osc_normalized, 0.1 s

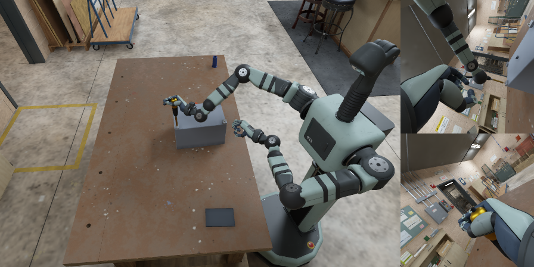R 657 -527 396, 98 -18 12, -19 -98 8, 0, tips 13 34 101, 18 37 104, 4 31 101, -10 38 102. L 393 -256 356, 67 -47 -57, -8 72 -69, 6, tips 14 -26 91, 15 -53 92, 5 -37 62, -9 -34 55. Base. Camera 817 465 1251, -22 -63 -75, -94 33 0

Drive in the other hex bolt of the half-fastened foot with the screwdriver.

[0.000, 0.000, 0.000, 0.000, 0.000, 0.000, 1.00, 0.000, 0.000, 0.000, 0.000, 0.000, 0.000, 0.000, 0.000, 0.000, 0.000, 0.000, 0.000, 0.000, 0.000, 0.000, 0.000, 0.000, 0.000, 0.85, 0.000, 0.000, 0.000, 0.000, 0.000, 0.000, 0.000, 0.000, 0.000, 0.000, 0.000, 0.000, 0.000, 0.000, 0.000]
